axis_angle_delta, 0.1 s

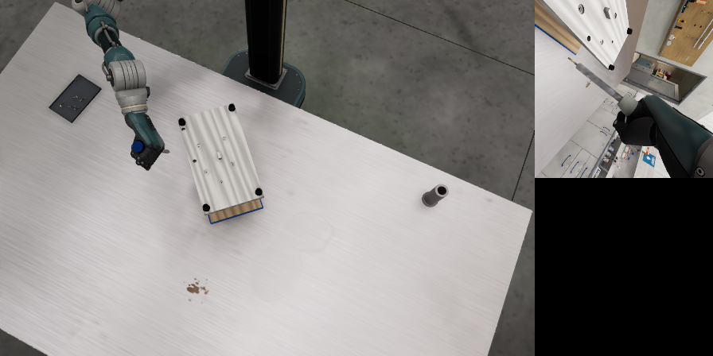R 711 48 292, 91 -6 -42, -1 99 -14, 0, tips 35 64 102, 20 38 68, 5 36 67, -9 33 63, -22 31 60. Base. Camera 885 477 1310, -28 -13 -95, -44 90 1

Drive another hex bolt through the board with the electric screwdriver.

position: -1.1 4.5 3.1; rotation: 0.06 -0.90 0.42 7.1; thumb: -0.1 0.1 -0.1; index: 0.0 0.7 -1.1; middle: 0.0 0.8 -0.8; ring: -0.1 0.9 -0.8; little: -0.1 1.0 -1.2
base: 0.0 0.0 0.0
